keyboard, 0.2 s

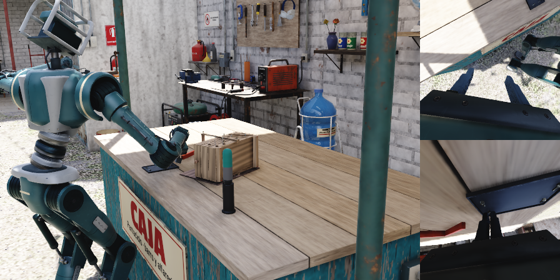R -207 577 1954, -32 73 60, -89 -1 -46, 4. L -658 326 2193, 33 94 -9, -26 0 -96, 69. Base. Camera 599, -1 24 97, 100 3 0

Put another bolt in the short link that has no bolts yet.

R> a2 s1 x4
